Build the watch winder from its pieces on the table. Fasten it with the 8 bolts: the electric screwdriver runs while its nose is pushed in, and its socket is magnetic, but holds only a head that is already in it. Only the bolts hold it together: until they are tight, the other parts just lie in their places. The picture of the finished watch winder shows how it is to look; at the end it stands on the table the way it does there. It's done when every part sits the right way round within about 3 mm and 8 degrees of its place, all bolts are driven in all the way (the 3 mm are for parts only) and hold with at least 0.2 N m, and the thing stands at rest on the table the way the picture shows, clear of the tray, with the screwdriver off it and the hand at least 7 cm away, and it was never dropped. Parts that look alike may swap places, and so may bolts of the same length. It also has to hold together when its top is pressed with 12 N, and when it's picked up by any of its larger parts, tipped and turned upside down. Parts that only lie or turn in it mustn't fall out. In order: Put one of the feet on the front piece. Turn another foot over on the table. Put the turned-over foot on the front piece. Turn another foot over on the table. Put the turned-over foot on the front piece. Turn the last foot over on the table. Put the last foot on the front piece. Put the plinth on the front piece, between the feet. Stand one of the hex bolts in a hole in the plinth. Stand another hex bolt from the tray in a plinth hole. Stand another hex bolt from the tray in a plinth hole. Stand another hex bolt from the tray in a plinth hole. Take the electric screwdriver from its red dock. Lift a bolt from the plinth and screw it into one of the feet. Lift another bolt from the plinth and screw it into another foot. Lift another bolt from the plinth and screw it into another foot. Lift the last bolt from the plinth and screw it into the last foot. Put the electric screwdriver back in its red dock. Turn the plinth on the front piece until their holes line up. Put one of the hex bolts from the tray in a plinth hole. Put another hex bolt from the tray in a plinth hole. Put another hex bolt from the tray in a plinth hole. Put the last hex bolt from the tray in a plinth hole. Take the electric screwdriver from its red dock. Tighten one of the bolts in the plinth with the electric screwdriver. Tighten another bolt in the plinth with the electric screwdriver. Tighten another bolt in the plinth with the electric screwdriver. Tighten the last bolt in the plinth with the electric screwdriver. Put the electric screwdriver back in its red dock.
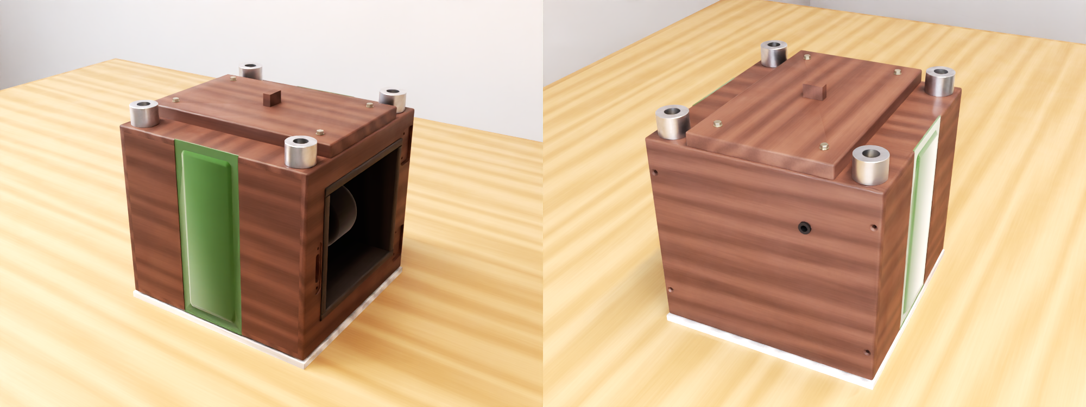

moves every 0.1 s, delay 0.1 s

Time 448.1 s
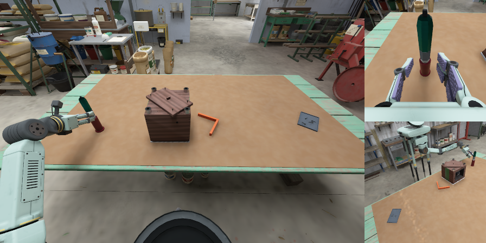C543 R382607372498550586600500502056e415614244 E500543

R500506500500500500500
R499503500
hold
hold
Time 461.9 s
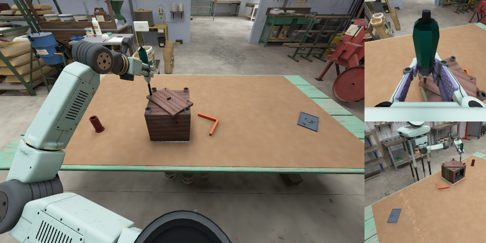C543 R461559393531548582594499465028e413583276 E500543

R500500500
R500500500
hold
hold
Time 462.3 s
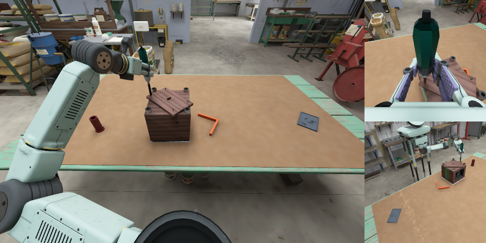C543 R461559393531548582594499465028e413583275 E500543

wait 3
R500499500
R500495501
R500490501
R500484500
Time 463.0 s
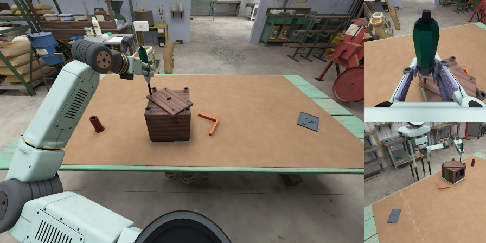C543 R461559393531549581594499465028e413582276 E500543

R501483506
R503485518
R504492527
R503497530
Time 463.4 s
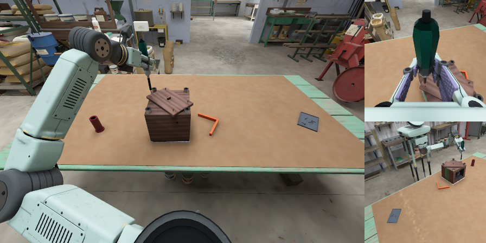C543 R461552398532549581593498464028e415576283 E500543

R502500525
R502500517
R502499510
R501499505
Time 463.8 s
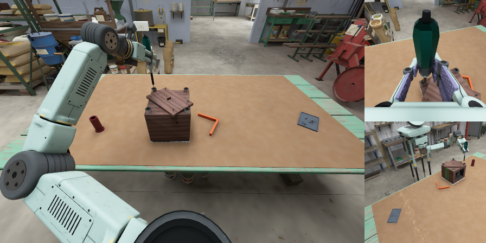C543 R462552407532549581593498465028e418574288 E500543

R500500503
R500500501
hold
hold
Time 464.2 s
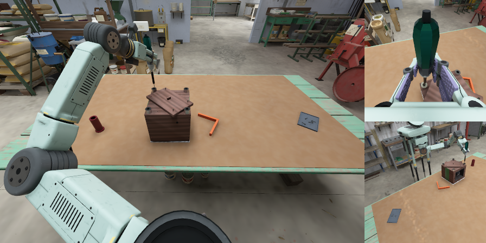C543 R463552409531549581594499465028e419574289 E500543

hold
hold
hold
hold
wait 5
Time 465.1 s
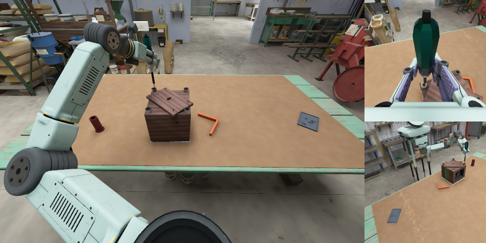C543 R463552409531549581594499465028e419574289 E500543

hold
R499500499
R498502499
R498504499
R499505499
R500504499
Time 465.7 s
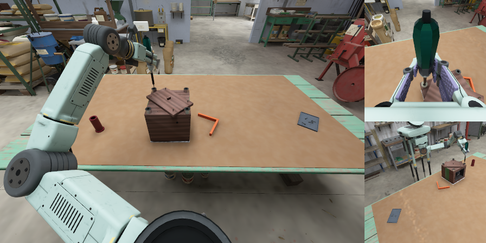C543 R462554409531549581594499465028e418575289 E500543

R500504500
R500504500
R500505499
R500505499
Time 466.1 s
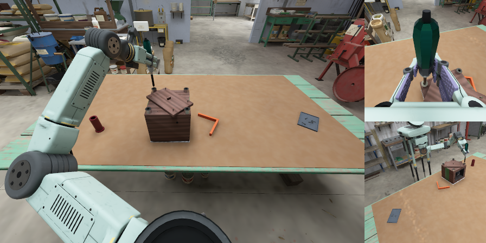C543 R462556409531549581594499465028e418576288 E500543

R501505500
R500505500
R500499500
hold
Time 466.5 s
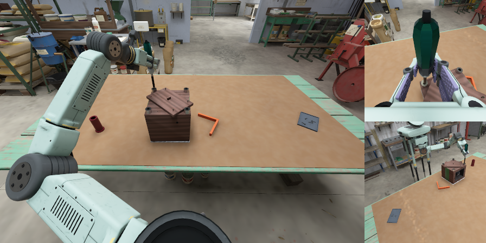C543 R462557409531549582594499465028e418578288 E500543

hold
hold
hold
hold
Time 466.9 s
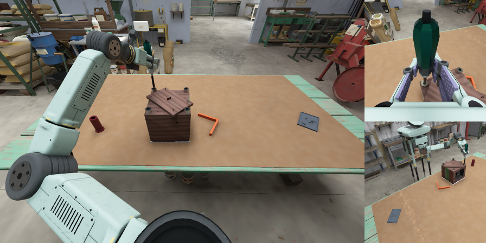C543 R462557409531549581594499465028e418577288 E500543

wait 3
R499499499
R499499499501500501500
hold
R500499499500500500500
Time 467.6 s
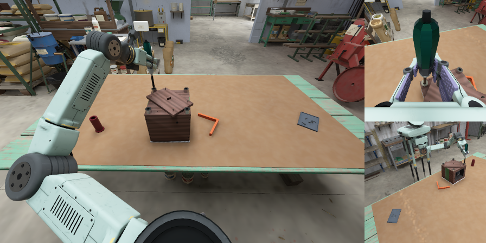C543 R462557409531549582594499465028e418577287 E500543

R500499500
hold
R501500501
R500500501
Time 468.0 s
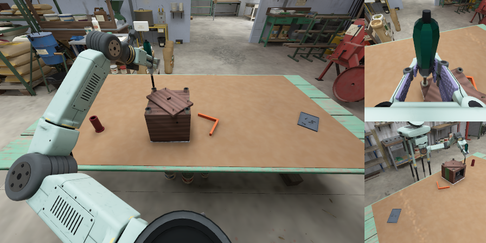C543 R462557409531549582594499465028e418577288 E500543

hold
R498499500
hold
R499499499
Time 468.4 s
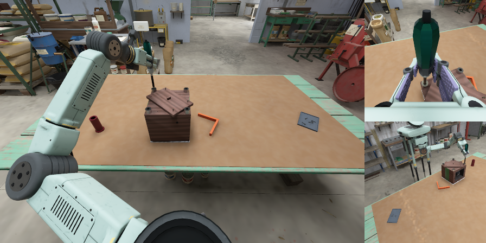C543 R462557409531549582594499465028e418577288 E500543

R500499498
R501499498
R502499498
R502499500
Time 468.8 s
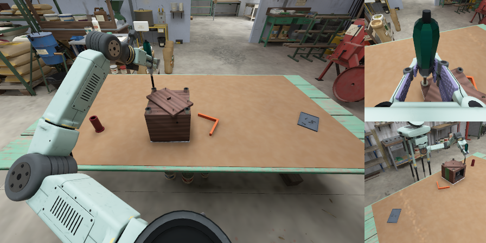C543 R462557408531549582594499465028e418577287 E500543

hold
R499500502
R499500500
R499500499
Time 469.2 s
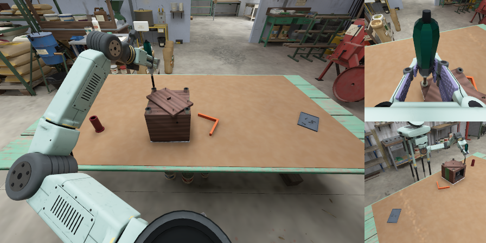C543 R462557409531549582594499465028e418577288 E500543

R499501499
R500502500
R500503500
R500504500
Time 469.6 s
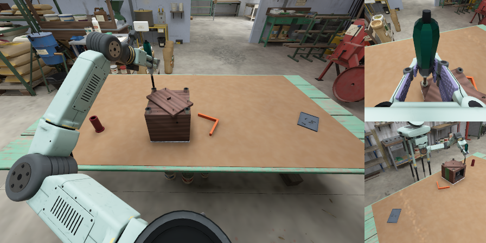C543 R462557409531548582594500465028e418578288 E500543

R500500500500500500500
hold
hold
hold
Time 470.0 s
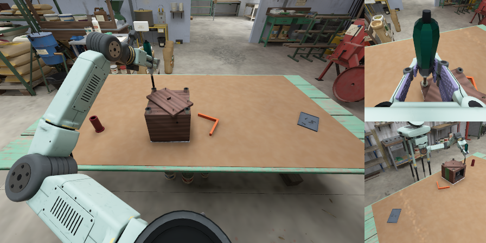C543 R462557409531548582594500465028e417578287 E500543

hold
hold
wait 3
R499498500
R499497500
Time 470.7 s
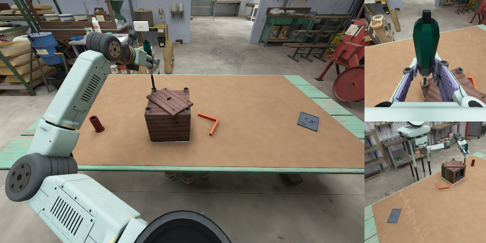C543 R462557409531548582594500465028e417578287 E500543

hold
R500499500500500500500
R500502500
R500503499
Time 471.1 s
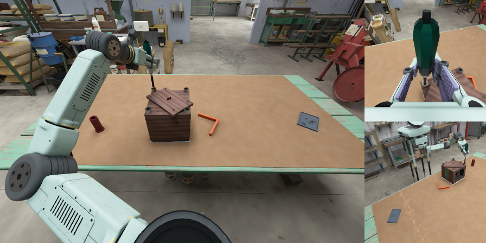C543 R462557409531549582594500465028e418577288 E500543

R500503499
R500505500
R500500500
hold
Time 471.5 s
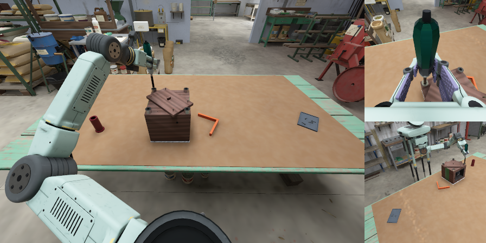C543 R462558409531548582594500465028e417578287 E500543

hold
hold
hold
R500498500
hold
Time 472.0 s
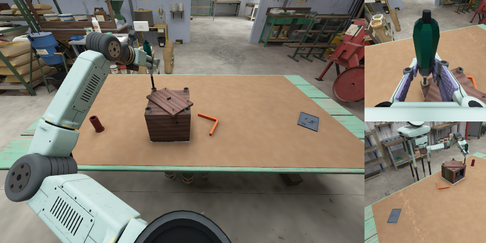C543 R462557409531549582594499465028e417578287 E500543

hold
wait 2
R501500500
hold
R500500500
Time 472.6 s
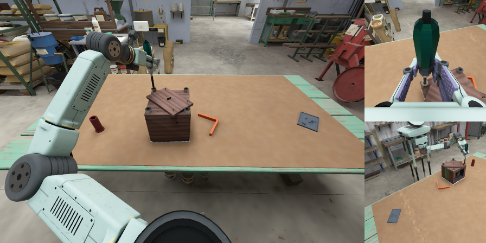C543 R462557409531549582594499465028e418578287 E500543

R498499500
hold
R500499499
R501499498
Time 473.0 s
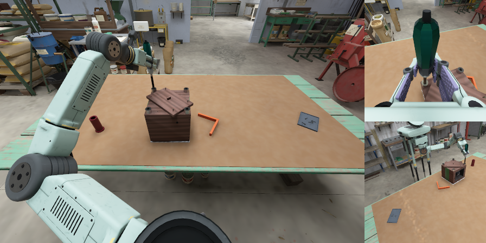C543 R462557409531549582594499465028e418578287 E500543

hold
R500500499
R501500500
hold
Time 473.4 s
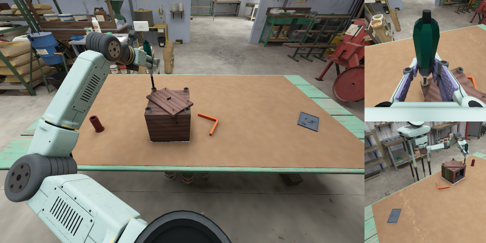C543 R462557408531548582594499465028e417578287 E500543

R501499501
R499499501
hold
R498499500
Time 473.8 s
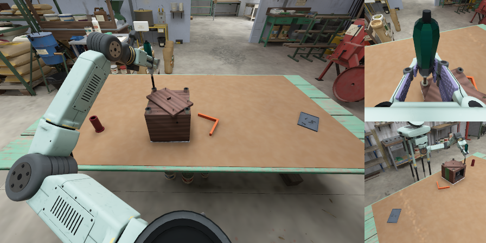C543 R462558409531549582594499465028e418578288 E500543

R499499499
R500499498
hold
R501500500
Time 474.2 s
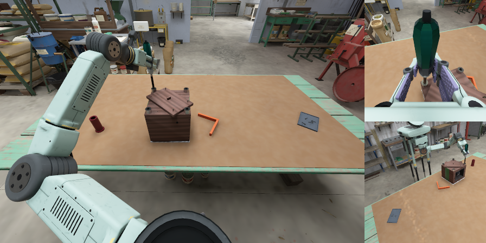C543 R462558409531548582594499465028e417578287 E500543

R501502500
R501502500
hold
hold
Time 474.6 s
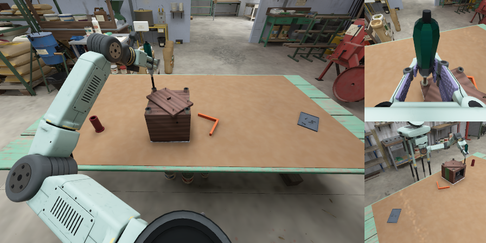C543 R462558409531548582594499465028e417578287 E500543

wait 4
R500501500
R500502500
R500503500
R501503499
